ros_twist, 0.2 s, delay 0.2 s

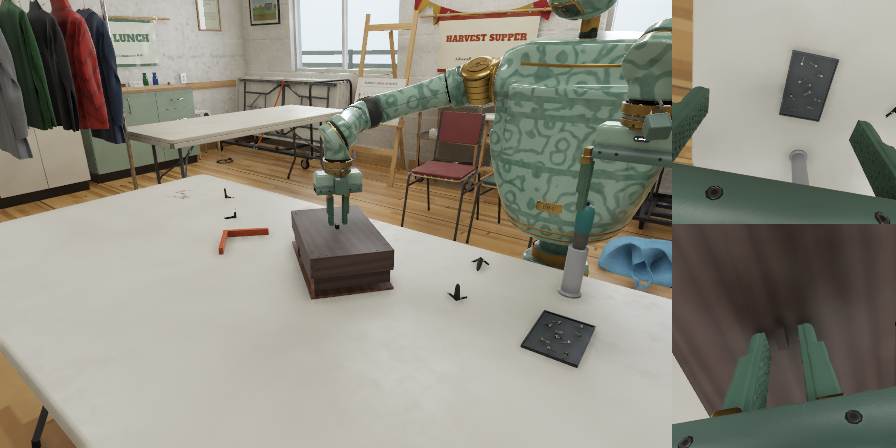R 487 -392 122, 0 0 -100, -81 59 0, 23. L 531 203 292, 0 0 -100, 0 -100 0, 110. Base. Camera 1270 286 515, -70 -61 -36, -65 76 -1

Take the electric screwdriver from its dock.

right_twist: {linear: {x: -0.080, y: 0.174, z: 0.052}, angular: {x: 0.02, y: 0.00, z: 0.47}}
right_gripper: {position: 0.059}
left_twist: {linear: {x: 0.000, y: 0.000, z: 0.000}, angular: {x: 0.00, y: 0.00, z: 0.00}}
left_gripper: {position: 0.110}
cmd_vel: {linear: {x: 0.000, y: 0.000}, angular: {z: 0.00}}
